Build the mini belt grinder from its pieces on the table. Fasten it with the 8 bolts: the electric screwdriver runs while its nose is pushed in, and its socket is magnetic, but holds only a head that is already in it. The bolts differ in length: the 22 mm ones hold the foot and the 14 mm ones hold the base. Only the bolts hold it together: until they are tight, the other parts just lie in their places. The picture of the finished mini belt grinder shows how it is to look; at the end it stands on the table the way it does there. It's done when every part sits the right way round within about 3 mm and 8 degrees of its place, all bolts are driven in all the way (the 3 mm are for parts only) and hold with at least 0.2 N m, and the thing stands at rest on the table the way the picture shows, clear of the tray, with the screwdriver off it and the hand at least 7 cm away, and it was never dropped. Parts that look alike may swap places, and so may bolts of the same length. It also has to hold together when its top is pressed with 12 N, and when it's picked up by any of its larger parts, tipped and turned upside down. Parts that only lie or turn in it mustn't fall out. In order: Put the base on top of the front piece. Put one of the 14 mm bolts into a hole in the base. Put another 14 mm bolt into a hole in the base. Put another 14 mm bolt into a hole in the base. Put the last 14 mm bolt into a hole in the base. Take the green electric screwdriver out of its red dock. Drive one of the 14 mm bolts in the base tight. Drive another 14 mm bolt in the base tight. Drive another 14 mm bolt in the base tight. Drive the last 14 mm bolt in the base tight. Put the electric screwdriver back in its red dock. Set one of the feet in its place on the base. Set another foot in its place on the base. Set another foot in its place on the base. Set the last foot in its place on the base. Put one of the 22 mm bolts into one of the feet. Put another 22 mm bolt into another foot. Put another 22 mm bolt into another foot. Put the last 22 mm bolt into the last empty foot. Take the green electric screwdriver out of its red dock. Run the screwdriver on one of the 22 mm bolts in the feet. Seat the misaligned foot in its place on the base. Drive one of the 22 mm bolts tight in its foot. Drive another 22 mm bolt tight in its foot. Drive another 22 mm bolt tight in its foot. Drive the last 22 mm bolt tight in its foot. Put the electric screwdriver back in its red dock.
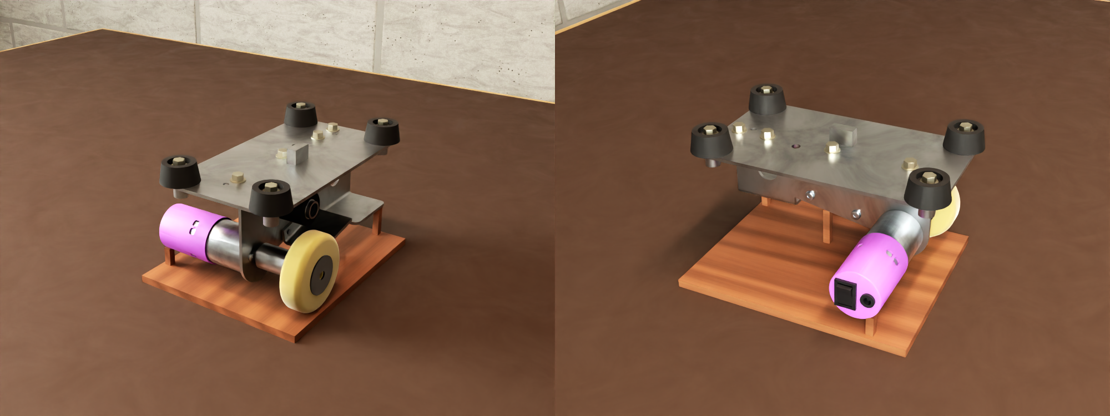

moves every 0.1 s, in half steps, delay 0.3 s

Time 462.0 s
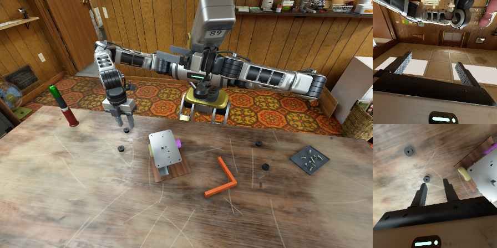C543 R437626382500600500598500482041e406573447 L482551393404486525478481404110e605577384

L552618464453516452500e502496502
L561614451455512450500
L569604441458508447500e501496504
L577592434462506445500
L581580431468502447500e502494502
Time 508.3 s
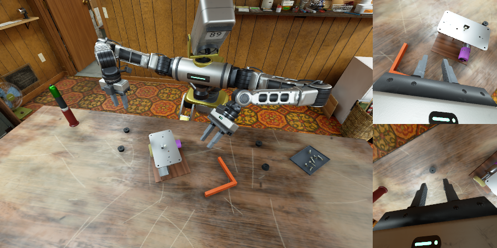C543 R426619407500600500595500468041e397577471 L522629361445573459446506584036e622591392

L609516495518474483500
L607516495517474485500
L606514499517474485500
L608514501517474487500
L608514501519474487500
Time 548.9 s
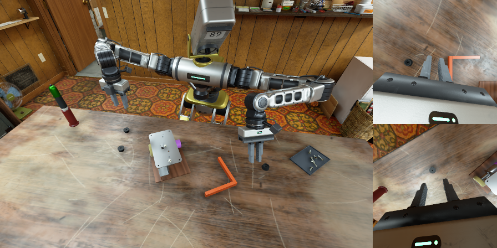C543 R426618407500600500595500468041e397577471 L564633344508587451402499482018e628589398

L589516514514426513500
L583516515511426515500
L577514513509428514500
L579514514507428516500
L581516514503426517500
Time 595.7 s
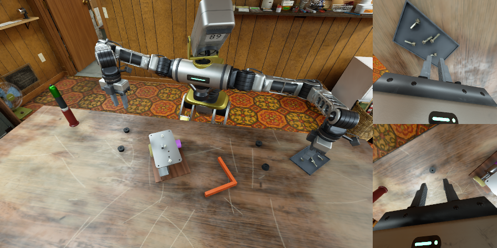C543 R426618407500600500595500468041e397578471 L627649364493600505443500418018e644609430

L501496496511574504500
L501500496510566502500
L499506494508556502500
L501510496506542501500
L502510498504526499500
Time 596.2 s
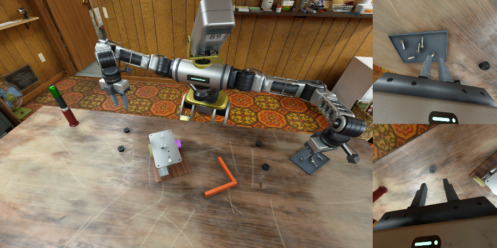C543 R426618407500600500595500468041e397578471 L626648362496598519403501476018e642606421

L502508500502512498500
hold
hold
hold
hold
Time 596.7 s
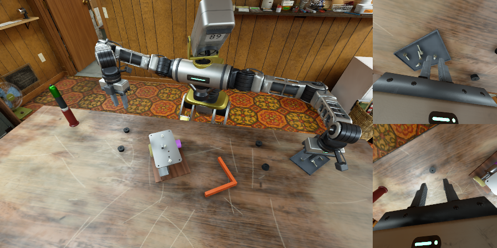C543 R426618407500600500595500468041e397579471 L626650362504597526401500515018e641605417

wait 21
L500504500500502500500
L500508502500504500500
L499512504500504500500
L501518506500506500500
L501522506500506500500
L501520504500504500500
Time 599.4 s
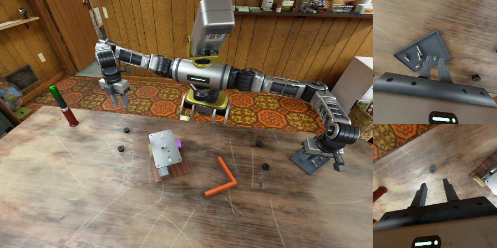C543 R426618407500600500595500468041e397579471 L626651362505597526402500518018e641605417

L499518504
L501516504
L501512504
hold
L500502500
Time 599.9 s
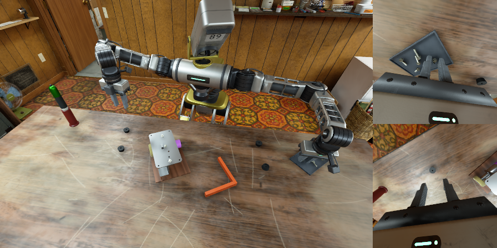C543 R426618407500600500595500468041e397579471 L626656363506597526402500521018e641606419

L500502500500500502482
hold
L500502500500500500500
hold
hold
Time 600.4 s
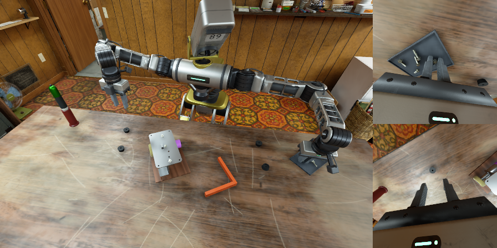C543 R426618407500600500595500468041e397578471 L627657364505597525402500521013e641606420

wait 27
L500498500
L498492498
L495484497
L487478495496502499500
L473468494492502500500
L453462492487504502500
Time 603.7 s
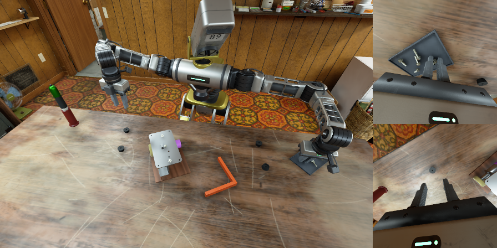C543 R426618407500600500595500468041e397579471 L626656363505597525402500521011e641606419

L433462490483504503500
L418464490479506504500
L408468492477506503500
L404474493477506503500
L404480493478506506500
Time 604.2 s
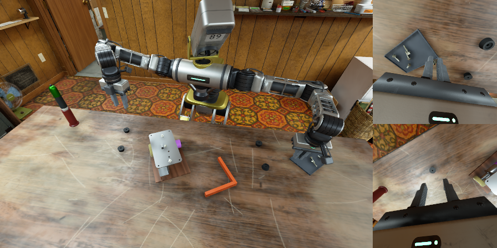C543 R426618407500600500595500468041e397578471 L614647361505599514403502524011e641605419

L404482493478506506500
L400480490476506505500
L398478488476506505500
L400480488478506506500e471478453
L400484488478506506500
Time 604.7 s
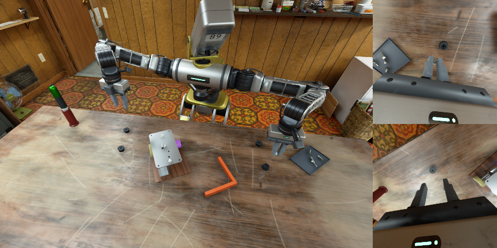C543 R426618407500600500595500468041e397578471 L588641359502600492404504529011e639603413

L396484489476506505500
L396484491476506505500
L400482492476506505500e449474449
L404482493478506508500
L400484490478506508500
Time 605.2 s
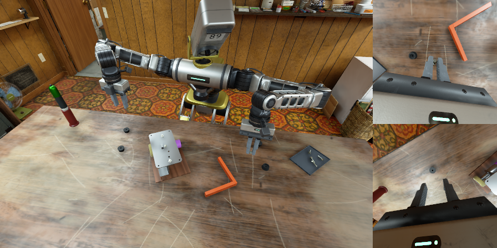C543 R426618407500600500595500468041e397578471 L561636356497596472406506533011e630598399

L398486492476508507500
L400488492476508507500
L399486494478506508500
L398486492478506508500
L397486494478506508500
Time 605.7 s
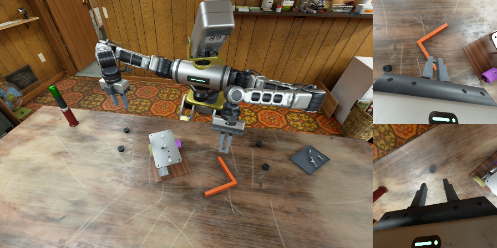C543 R426618407500600500595500468041e397579471 L534632354489587452408509537011e614592385

L399486494478506508500
L401486494478506508500e415486479
L402488492478508510500
L406492491478506510500
L422498492482506507500
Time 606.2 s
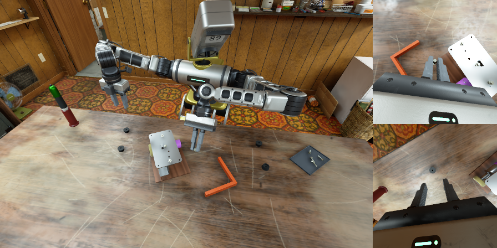C543 R426618407500600500595500468041e397579471 L506628352481575437409510540011e591589375

L444500495487504505500
L468502496
L484504497496502501500
L494502499
hold
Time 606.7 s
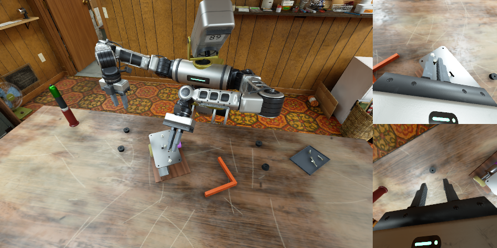C543 R426618407500600500595500468041e397579471 L486627351473563427410511542011e572588373

hold
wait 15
L498504498
L497508493
L498514489
L496516489
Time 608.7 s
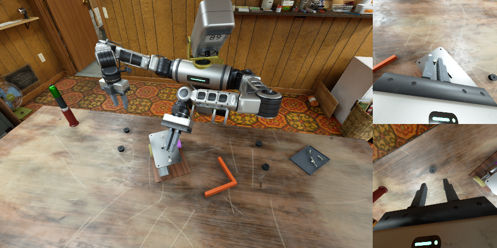C543 R426618407500600500595500468041e397579471 L485627350472562426410511543011e570588373

L498514491
L498510498
L500506500
L502504500
L502504500
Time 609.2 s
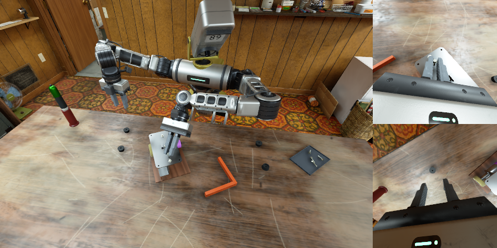C543 R426618407500600500595500468041e397579471 L484630348472562426410511543011e569590372

hold
L498502502
L496502501
L496502497
L499500496
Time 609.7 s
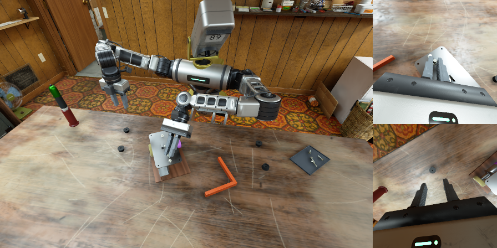C543 R426618407500600500595500468041e397579471 L484631348472562426410511543011e570591372

L501500496
L505500497e504494501
L504500499
L502500502
L499502504
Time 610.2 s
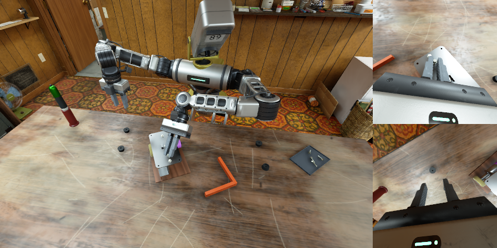C543 R426618407500600500595500468041e397579471 L484631348472562427411511543011e569591372

L496502501
hold
L500502500
L502502498
hold
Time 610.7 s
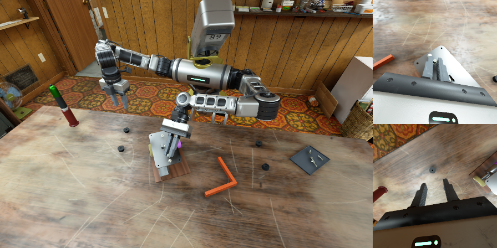C543 R426618407500600500595500468041e397579471 L484632348472562426410511543011e569590372

hold
hold
hold
hold
L500500500500498500514
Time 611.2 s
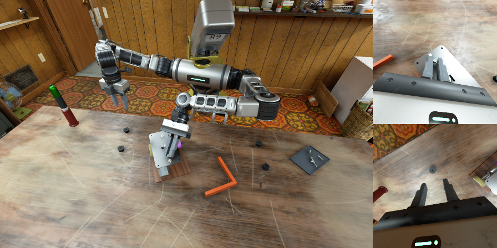C543 R426618407500600500595500468041e397579471 L484632348472562427411511543011e569591372

L500500500500498500507
L500500500
hold
hold
hold
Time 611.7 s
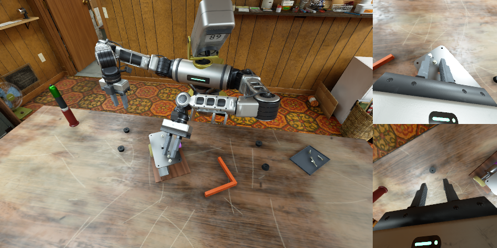C543 R426618407500600500595500468041e397579471 L484632348473562426410511542025e569591372

hold
hold
hold
hold
hold
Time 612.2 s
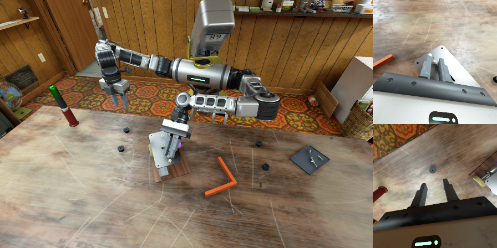C543 R426618407500600500595500468041e397579471 L484632348473562426410511542018e569591372

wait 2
L500496502
L501492504500500500513
L502488509
L505484515
L509480524
L511478529
L510484522
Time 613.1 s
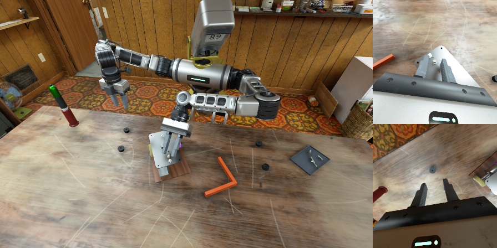C543 R426618407500600500595500468041e397579471 L484631349473562426410511543031e569590372

L505492513
hold
L500500502
L500500502
hold
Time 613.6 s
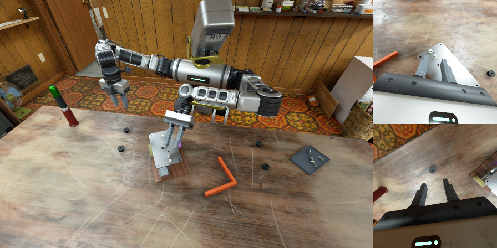C543 R426618407500600500595500468041e397579471 L487626355473562426410511542031e570587373

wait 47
E499500
E486498
E460493
E426487
E393482
E370478
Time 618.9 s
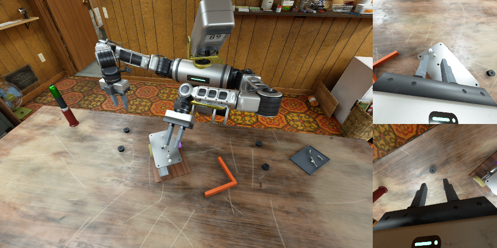C543 R426618407500600500595500468041e397579471 L487626355473562426410511542031e570587373

E359477
E362477
E378480
E405484
E441490
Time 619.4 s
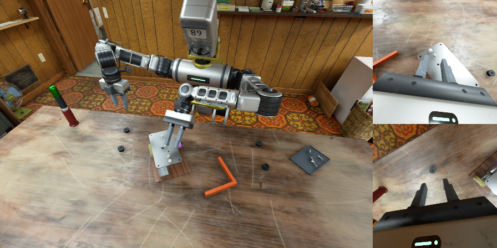C543 R426618407500600500595500468041e397579471 L487626355473562426410511542031e570587373

hold
hold
hold
hold
hold
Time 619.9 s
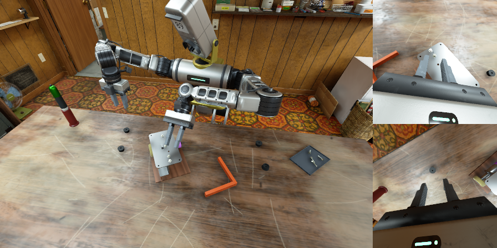C543 R426618407500600500595500468041e397579471 L487626355473562426410511542031e570587373

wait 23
R497498500500498500500 L503500500
R490492502503492500500 L511496496504500498500
R479484506506482500523 L525492496510500498500
R462470509508466499500 L549486490518496495500
R444460512511454499500 L570482487526494491500
R427456516514442499500e504484501 L585482485532494488500e574488512
